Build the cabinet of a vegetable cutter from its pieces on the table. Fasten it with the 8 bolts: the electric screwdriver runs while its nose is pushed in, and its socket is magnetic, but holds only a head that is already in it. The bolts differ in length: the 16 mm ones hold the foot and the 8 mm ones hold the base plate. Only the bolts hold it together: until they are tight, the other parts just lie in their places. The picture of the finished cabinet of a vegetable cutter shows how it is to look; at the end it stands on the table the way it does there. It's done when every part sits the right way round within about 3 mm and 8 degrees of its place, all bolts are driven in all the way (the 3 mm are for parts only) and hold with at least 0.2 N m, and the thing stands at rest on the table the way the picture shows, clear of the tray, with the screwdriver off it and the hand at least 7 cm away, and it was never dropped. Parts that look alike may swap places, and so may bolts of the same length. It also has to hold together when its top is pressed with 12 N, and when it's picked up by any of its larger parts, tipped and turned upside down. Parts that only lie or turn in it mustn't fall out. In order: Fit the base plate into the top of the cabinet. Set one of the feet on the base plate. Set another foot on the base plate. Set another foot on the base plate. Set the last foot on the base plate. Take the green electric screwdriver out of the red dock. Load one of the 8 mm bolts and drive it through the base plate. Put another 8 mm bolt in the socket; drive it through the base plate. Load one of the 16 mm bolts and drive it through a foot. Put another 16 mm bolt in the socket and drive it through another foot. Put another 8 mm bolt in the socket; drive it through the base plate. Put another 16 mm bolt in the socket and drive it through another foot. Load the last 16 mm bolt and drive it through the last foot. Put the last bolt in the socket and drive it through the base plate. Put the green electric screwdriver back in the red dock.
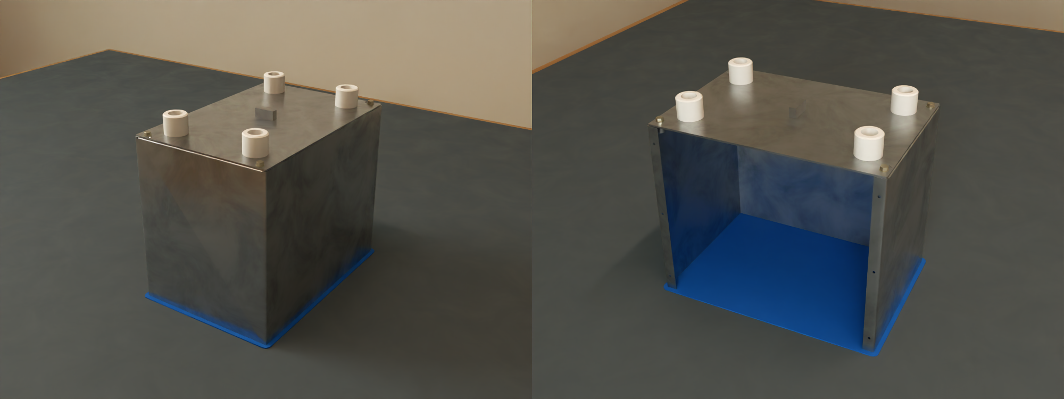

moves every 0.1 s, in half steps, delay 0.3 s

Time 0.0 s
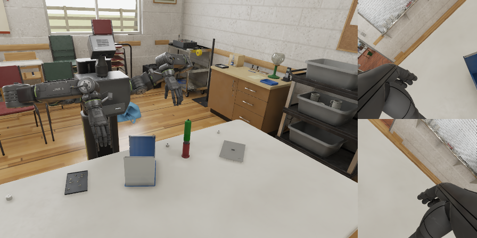C526 R436622451499600501553501415080t513490603i518589604m503589605r489590602l476588586e348591472 L499608522499600500447500585080t513510603i518411604m503410605r489410602l476412586e516582611

R499498501 L499498501
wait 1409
B500502500
B500507500
B500513500
B501519500
B501526500
B501532500
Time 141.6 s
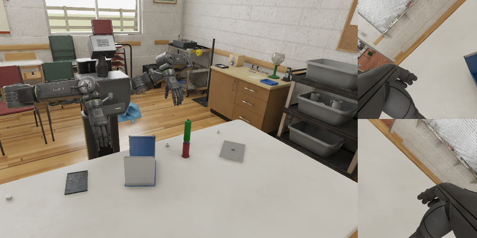C526 R436622451500600501553501415080t513490603i518589604m503589605r489590602l476588586e349591472 L500608523500600500447500585080t513510603i518411604m503410605r489410602l476412586e517582611

B501538500
B502543500
B502549500
B502554500
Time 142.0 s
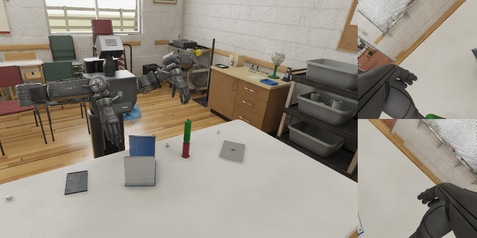C526 R447622457499600501553501415080t513490603i518589604m503589605r489590602l476588586e357591477 L510608529500600500447500585080t513510603i518411604m503410605r489410602l476412586e526582616

B502558501
B502561501
B502565500
B502568500
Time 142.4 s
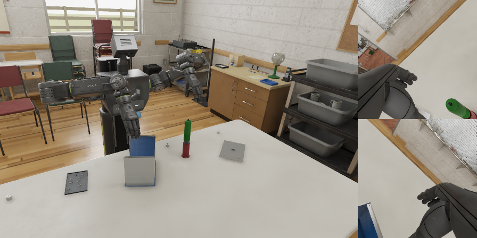C526 R465622467500600501553501415080t513490603i518589604m503589605r489590602l476588586e374591487 L528608539500600500447500585080t513510603i518411604m503410605r489410602l476412586e543582626

B502571500
L500500503 B502572500
B503574500
B503574501
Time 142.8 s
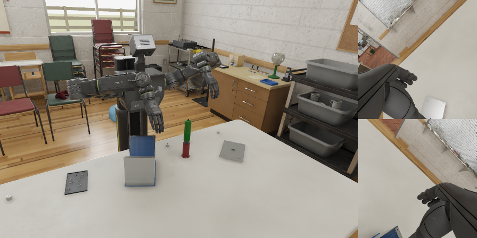C526 R488622481499600501553501415080t513490603i518589604m503589605r489590602l476588586e397591501 L552608553500600500447500585080t513510603i518411604m503410605r489410602l476412586e565582640

R499500501 B503575501
B502574500
B502574500
B502572500
